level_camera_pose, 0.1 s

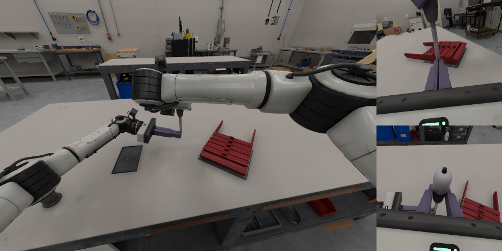R -31 225 453, 17 55 82, 98 0 -21, 29. L -43 362 444, 98 20 -2, -3 0 -100, 1. Base. Camera 447, 0 57 82, 100 0 0
R492556363517555582598500479029 L489591361598520498497500400001 B500500500

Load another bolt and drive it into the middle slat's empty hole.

R492557363517556581598500479020 L489590361598519498497500400000
